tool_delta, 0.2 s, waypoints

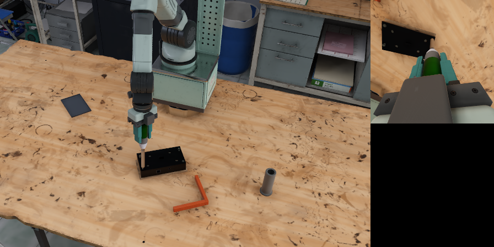R -128 962 1021, -3 99 -11, -73 -10 -67, 34. Camera 1161, 2 66 75, 100 -3 0

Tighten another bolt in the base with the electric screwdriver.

R500500503500500500490
